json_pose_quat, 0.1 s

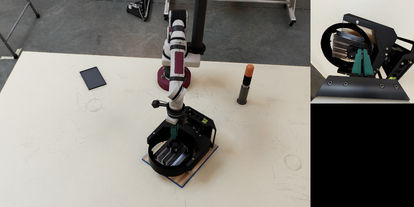R 452 21 128, 0 0 -100, -92 40 0, 5. Camera 1338 30 1267, -68 -6 -73, -9 100 0
{"arm": {"position": [0.452, 0.021, 0.128], "rotation": [0.002, 0.548, -0.837, 0.000], "gripper": 0.005}}

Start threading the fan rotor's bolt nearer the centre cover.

{"arm": {"position": [0.452, 0.022, 0.126], "rotation": [-0.001, 0.335, -0.942, -0.001], "gripper": 0.000}}
